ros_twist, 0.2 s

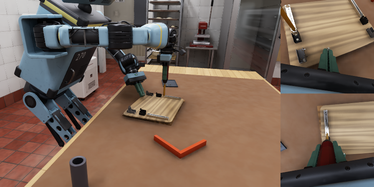R 562 -9 132, 0 0 -100, -1 -100 0, 30. L 450 -53 38, 51 -43 -74, -65 -76 0, 2. Base. Camera 662 -1072 426, -20 92 -35, 98 22 2

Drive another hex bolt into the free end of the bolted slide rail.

right_twist: {linear: {x: 0.000, y: 0.000, z: -0.005}, angular: {x: 0.00, y: 0.00, z: 0.00}}
right_gripper: {position: 0.000}
left_twist: {linear: {x: 0.014, y: -0.010, z: -0.029}, angular: {x: 0.00, y: 0.00, z: 0.00}}
left_gripper: {position: 0.000}
cmd_vel: {linear: {x: 0.000, y: 0.000}, angular: {z: 0.00}}
